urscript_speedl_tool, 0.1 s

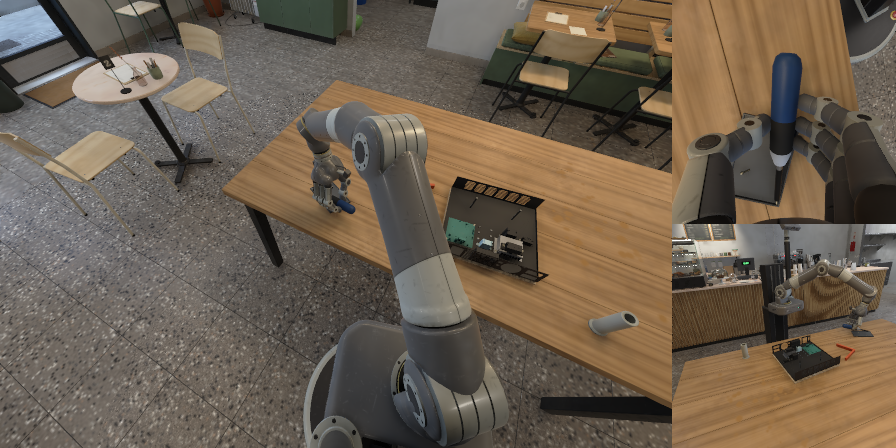R 4 728 593, 24 94 -24, -70 0 -71, 26, tips 0 -27 175, 30 23 178, 0 23 178, -30 22 177. Base. Head 12 56. Camera 787, 0 83 56, 100 0 0

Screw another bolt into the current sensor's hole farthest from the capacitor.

speedl(in_tool([-0.007, -0.004, 0.001, 0.00, 0.00, 0.00]), a=5)
rq_move(236)
set_thumb([0.000, 0.000, 0.000])
set_index([0.000, 0.000, 0.000])
set_middle([0.000, 0.000, 0.000])
set_ring([0.000, 0.000, 0.000])
set_base([0.000, 0.000, 0.00])
set_head([0.00, 0.00])
